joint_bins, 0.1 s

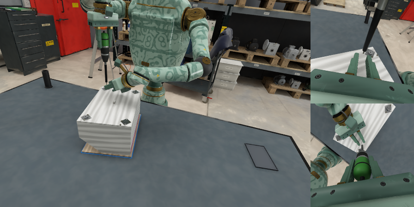R joints 98 1 -74 66 136 -135 42, 504 22 397, 0 -1 -100, 96 -28 0, 35. L joints 55 33 -63 82 128 -63 128, 504 39 207, 0 -87 -50, -100 0 0, 20. Torso joints 385. Base. Camera 1044 589 574, -76 -41 -51, -52 85 10

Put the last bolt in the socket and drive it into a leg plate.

129 134 127 137 131 128 131 58 129 129 128 128 129 127 129 46 128 128 128 128
